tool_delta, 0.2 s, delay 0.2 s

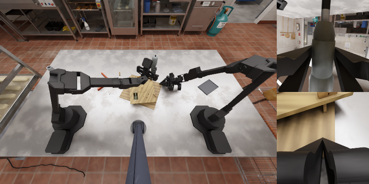R 186 633 444, -72 67 19, 25 0 97, 0. L 107 469 473, 56 20 80, -82 1 57, 29. Head 0 60. Camera 1412, 0 87 50, 100 0 0

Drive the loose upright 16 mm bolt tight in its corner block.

R500500500 L502501500500500499490
